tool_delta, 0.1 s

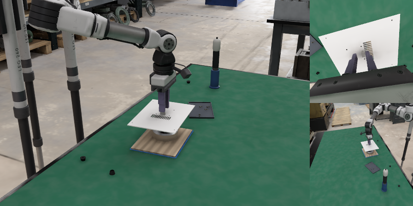R 26 544 1208, 0 100 0, -38 0 -93, 26. Base. Camera 670, 0 40 92, 100 1 0

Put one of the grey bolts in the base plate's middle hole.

R506473487500501510509
